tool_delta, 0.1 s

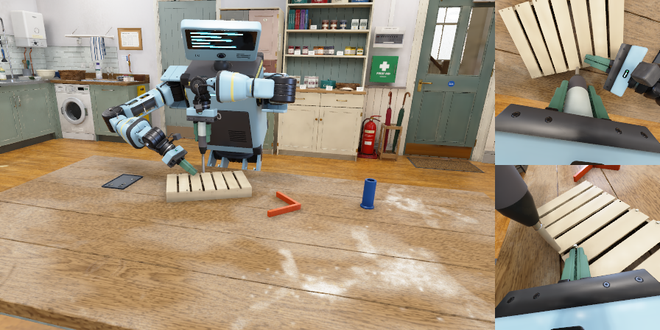R -210 437 1253, 77 61 -18, -23 0 -97, 2. L -174 306 1282, 0 100 1, -97 0 23, 35. Base. Camera 491, 1 31 95, 100 -2 0

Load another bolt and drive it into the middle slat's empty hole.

R498500502500499500498 L500500495500500500490 B500500500
